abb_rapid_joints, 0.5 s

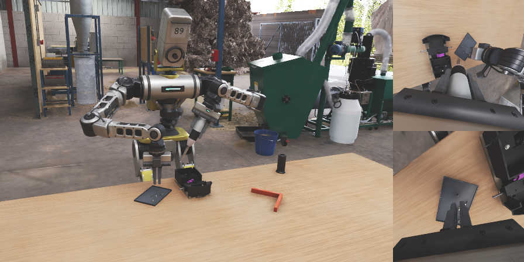R joints 60 40 -74 100 -113 90 -108, 438 -165 59, 2 0 -100, 25 97 1, 8. L joints 80 29 -68 101 -86 82 -127, 429 2 250, -1 -46 -89, -30 -84 44, 36. Torso joints 393. Base. Camera 1658 -474 643, -89 35 -28, 36 93 3
T_ROB_R: MoveAbsJ [60.5,39.7,-73.7,100.3,-113.3,89.8,-108.0], vmax, fine, tool0;
T_ROB_R: g_MoveTo 8.0;
T_ROB_L: MoveAbsJ [80.2,28.7,-68.3,101.2,-86.1,82.1,-127.0], vmax, fine, tool0;
T_ROB_L: g_MoveTo 36.4;
Set_torso [392.7];
Set_base [0.0,0.0,0.0];

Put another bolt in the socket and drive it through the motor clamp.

T_ROB_R: MoveAbsJ [59.5,38.7,-75.1,98.3,-114.6,88.4,-109.6], vmax, fine, tool0;
T_ROB_R: g_MoveTo 9.0;
T_ROB_L: MoveAbsJ [80.3,28.8,-68.2,101.3,-86.1,82.1,-127.0], vmax, fine, tool0;
T_ROB_L: g_MoveTo 26.5;
